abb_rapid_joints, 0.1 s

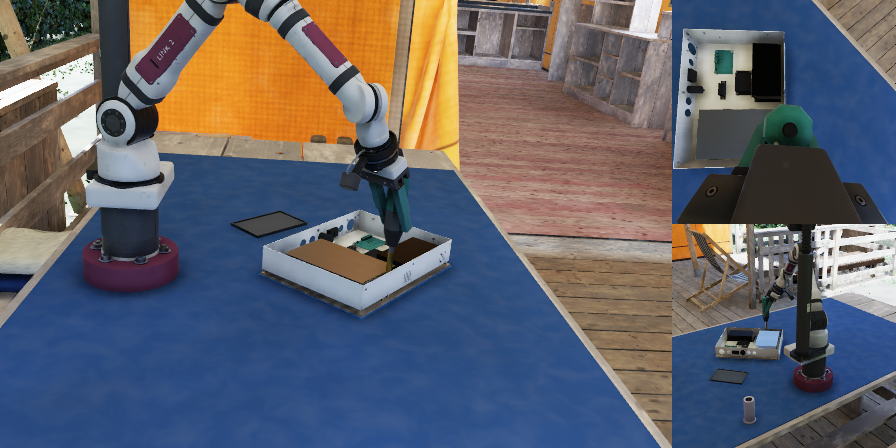R joints 20 32 99 25 49 -104, 472 -62 152, 33 32 -89, 70 -72 0, 34. Camera 283 -1167 557, 7 93 -35, 100 -5 8
MoveAbsJ [19.8,31.9,98.9,25.1,49.3,-103.6], vmax, fine, tool0;
g_MoveTo 34.0;

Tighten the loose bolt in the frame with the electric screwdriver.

MoveAbsJ [19.9,31.2,98.5,24.3,50.4,-103.3], vmax, fine, tool0;
g_MoveTo 0.3;
